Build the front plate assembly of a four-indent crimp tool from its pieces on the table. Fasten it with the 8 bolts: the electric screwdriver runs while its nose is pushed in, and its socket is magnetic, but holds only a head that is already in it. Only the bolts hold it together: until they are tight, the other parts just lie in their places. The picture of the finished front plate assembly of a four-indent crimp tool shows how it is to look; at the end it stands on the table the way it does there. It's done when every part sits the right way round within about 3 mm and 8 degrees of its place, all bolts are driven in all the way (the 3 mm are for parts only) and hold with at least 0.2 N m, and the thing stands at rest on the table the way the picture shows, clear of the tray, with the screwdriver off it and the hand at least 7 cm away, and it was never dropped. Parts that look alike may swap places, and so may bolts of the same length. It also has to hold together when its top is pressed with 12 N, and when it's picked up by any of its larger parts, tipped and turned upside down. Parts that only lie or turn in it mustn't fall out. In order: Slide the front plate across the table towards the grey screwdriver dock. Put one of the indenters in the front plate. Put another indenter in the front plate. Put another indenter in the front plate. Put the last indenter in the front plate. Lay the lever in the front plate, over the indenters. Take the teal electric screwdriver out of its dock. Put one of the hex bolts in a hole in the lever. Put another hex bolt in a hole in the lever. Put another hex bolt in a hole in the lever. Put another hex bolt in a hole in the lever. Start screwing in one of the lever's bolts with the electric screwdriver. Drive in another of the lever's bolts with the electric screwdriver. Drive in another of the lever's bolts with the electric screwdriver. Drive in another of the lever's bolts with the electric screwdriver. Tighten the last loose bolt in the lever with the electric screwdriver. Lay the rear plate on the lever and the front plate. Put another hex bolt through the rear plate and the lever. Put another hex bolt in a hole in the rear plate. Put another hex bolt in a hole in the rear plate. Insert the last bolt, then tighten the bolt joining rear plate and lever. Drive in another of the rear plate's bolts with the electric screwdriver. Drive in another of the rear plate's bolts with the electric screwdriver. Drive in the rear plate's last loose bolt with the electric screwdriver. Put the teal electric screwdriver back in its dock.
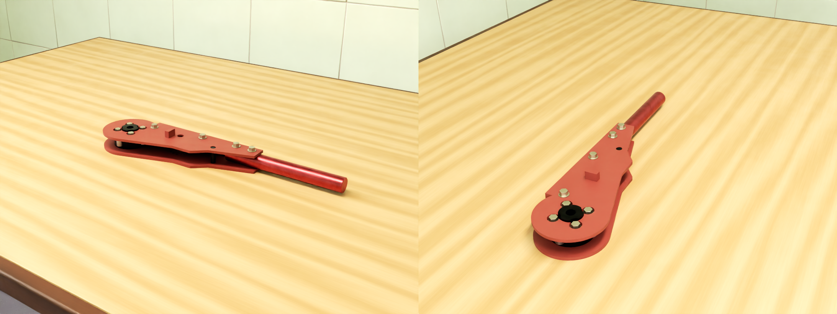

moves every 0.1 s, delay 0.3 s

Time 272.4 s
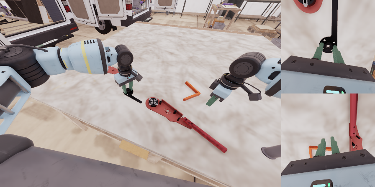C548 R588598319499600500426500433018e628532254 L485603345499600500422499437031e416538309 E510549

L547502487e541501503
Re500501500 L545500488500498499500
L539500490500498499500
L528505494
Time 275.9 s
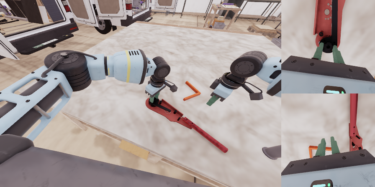C548 R588597319499600500426500433018e628531254 L521611335500600500426500433031e449543311 E510549

L499504501
L500504500
L500503500
L500502499
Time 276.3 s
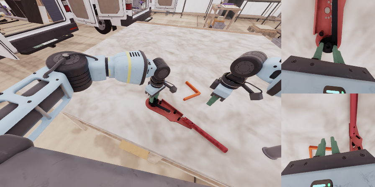C548 R588597319499600500426500433018e628531254 L521613336499600501425500433031e449543311 E510549

L500499500
hold
hold
hold
hold
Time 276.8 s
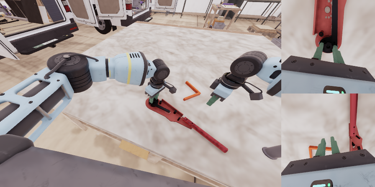C548 R588597319499600500426500433018e628531254 L521613336499600501425500433031e449544311 E510549

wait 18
L500499499
hold
L500499499
hold
L500499500
hold
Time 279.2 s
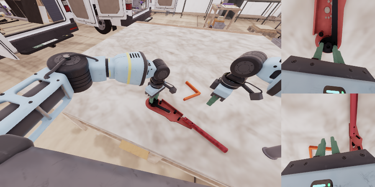C548 R588597319499600500426500433018e628531254 L521613336499600501425500433031e449544311 E510549

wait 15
L500500500500500500515
L500500500500500500512
hold
hold
hold
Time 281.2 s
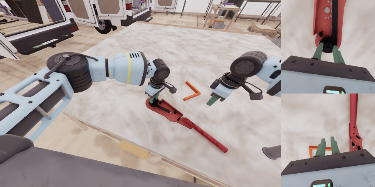C548 R588597319499600500426500433018e628531254 L521613336499600501426500433039e449544311 E510549

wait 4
L500493500
L500483500
L500478500
L499480500
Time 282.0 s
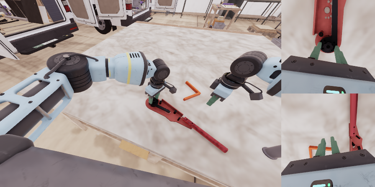C548 R588597319499600500426500433018e628531254 L521613336499600501425500433043e449544311 E510549

L500487500
hold
hold
hold
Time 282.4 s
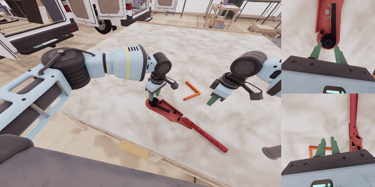C548 R588597319499600500426500433018e628531254 L521605336499600501426500433043e448540311 E510549

hold
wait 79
R500499500 L500499500500500500504
R500493500 L499492497500502500500
R500483500 L498481494500504500500
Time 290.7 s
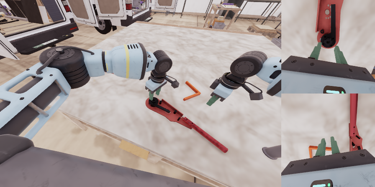C548 R588597319499600500426500433018e628531254 L521604336499600501425500433043e449540311 E510549

R500473499 L499470490500506500500e495481500
R499465498e499485497 L499462486500508500503
R500463498 L498457483499509500500
R500464501 L498455482499510500503
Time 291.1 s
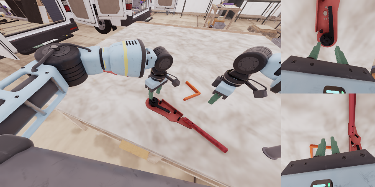C548 R588592319499600500426500433018e628530253 L520599334499600501423500436047e447538311 E510549

R500475501 L499458482499510501500
R500482501 L500456483500510500500
R500491500 L500458483500510500500
R500496500 L500462485500509500503e501479495
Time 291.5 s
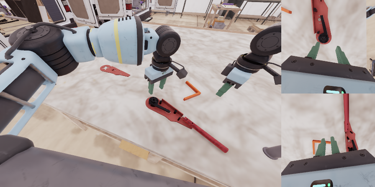C548 R588576319499600501426500433018e628524252 L520580326499600500415500448053e445527310 E510549

L501470488499507500500
L502478491499504500500
L501490495499502500500
L500496498500501500500
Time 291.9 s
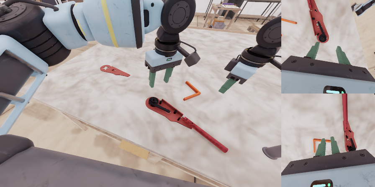C548 R588573319499600500426500433018e627522252 L520563320500600501408500460056e444519308 E510549

hold
hold
hold
hold
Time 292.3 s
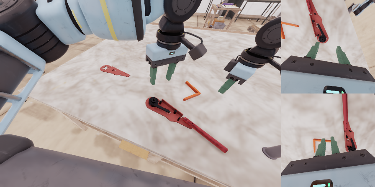C548 R588573319499600500426500433018e627522252 L520559318499600500407500463056e444516307 E510549

B500499500
B499495498
L501500500 B498490497
B498484495
B497479493
B496475492
B496472491
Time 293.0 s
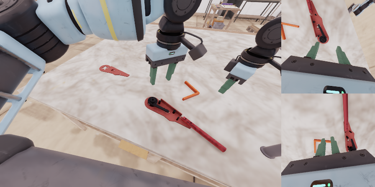C548 R588573319500600500426500433018e628522252 L520559318500600500407500463056e445516307 E510549

B495468490
B494466489
B494464489
B495464488
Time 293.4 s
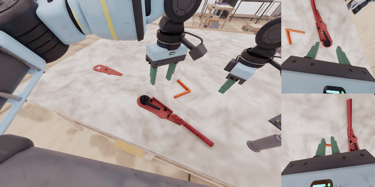C548 R588573319500600500426500433018e628522252 L520559318500600500407500463056e445516308 E510549

B495464488
B494465489
B494466490
B495469490
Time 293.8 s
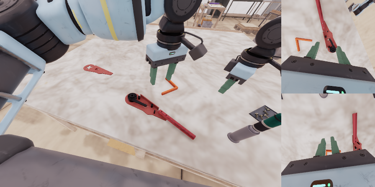C548 R588573319499600500426500433018e629522251 L520559318499600500407499463056e447516307 E510549

B496472491
B496476492
B497480493
B498485495
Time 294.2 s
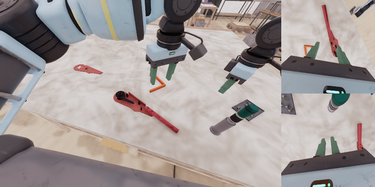C548 R588573319499600500426500433018e627522253 L520559318499600500407499463056e444516308 E510549

B499490497
hold
B500497499
B500494498
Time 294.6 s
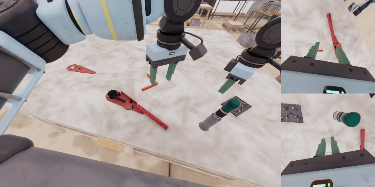C548 R588573319499600500426500433018e627522253 L520559318499600500407499463056e444516308 E510549

B499488496
B499482494
B499477493
B499474491
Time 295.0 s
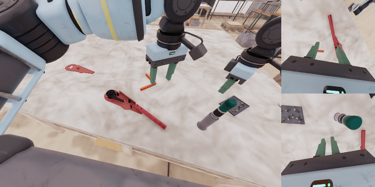C548 R588573319500600500426500433018e628522252 L520559318500600500407500463056e445516307 E510549

R500500500 B499470490
B499467489
B499465489
B498464488
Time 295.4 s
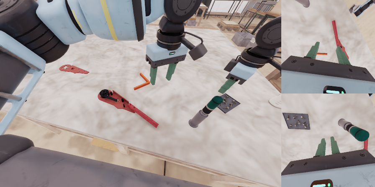C548 R588573319500600500426500433018e628522252 L520559318500600500407500463056e445516307 E510549

B498464488
B499464488
B499465488
B499467489
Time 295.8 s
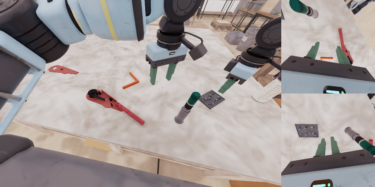C548 R588573319499600500426500433018e627522252 L520559318499600500407499463056e445516307 E510549

B499470490
B499474491
B499478492
B499482494
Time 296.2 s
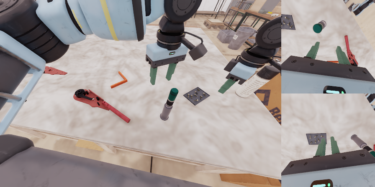C548 R588573319499600500426500433018e627522252 L520559318499600500407499463056e444516307 E510549

B499487496
B500492498
hold
hold
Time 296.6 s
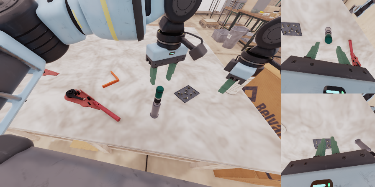C548 R588573319499600500426500433018e627522252 L520559318499600500407499463056e444516307 E510549

hold
hold
hold
hold
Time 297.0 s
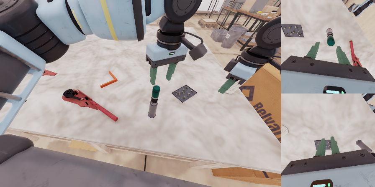C548 R588573319499600500426500433018e627522252 L520559318499600500407499463056e445516307 E510549

hold
hold
hold
hold
hold
